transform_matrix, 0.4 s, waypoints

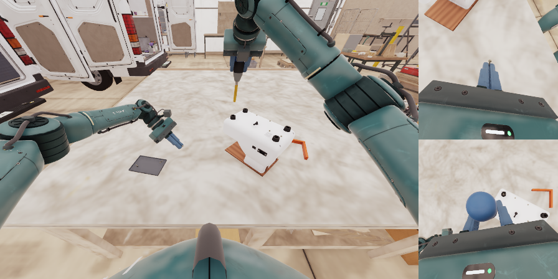R 650 -102 409, 62 -6 -79, -10 -100 0, 36. L 568 131 114, -20 -65 -74, -89 43 -14, 2. Base. Head 0 40. Camera 115 0 530, 77 0 -64, 0 -100 0
right matrix: 0.782 -0.100 0.616 0.650 -0.079 -0.995 -0.061 -0.102 0.619 0.000 -0.786 0.409; gripper: 0.036
left matrix: -0.408 -0.890 -0.202 0.568 -0.628 0.434 -0.646 0.131 0.662 -0.137 -0.737 0.114; gripper: 0.002
base: 0.000 0.000 0.000
head: 0.001 0.698

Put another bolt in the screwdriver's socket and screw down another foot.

right matrix: 0.787 0.089 0.611 0.600 0.071 -0.996 0.053 -0.062 0.613 0.001 -0.790 0.409; gripper: 0.026
left matrix: -0.248 -0.949 -0.195 0.568 -0.477 0.295 -0.828 0.061 0.843 -0.112 -0.526 0.134; gripper: 0.000
